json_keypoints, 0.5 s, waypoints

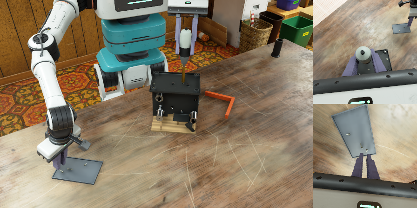R 539 -435 41, -27 -18 -95, 58 -81 -1, 12. L 481 41 334, 51 -27 -82, -47 -88 0, 37. Base. Camera 1245 -359 798, -73 28 -63, 37 93 -1
{"right": {"points": [571.2, -413.2, 154.4, 529.4, -421.9, 41.1, 548.0, -447.6, 40.7]}, "left": {"points": [419.9, 73.3, 432.1, 467.6, 15.5, 334.2, 494.5, 65.5, 334.2]}, "base": [0.0, 0.0, 0.000]}

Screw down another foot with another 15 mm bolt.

{"right": {"points": [572.9, -414.6, 140.6, 530.6, -426.0, 27.8, 549.2, -451.7, 27.9]}, "left": {"points": [419.2, 73.1, 433.3, 469.2, 19.7, 335.4, 491.4, 60.9, 335.4]}, "base": [-0.2, 0.0, 0.000]}
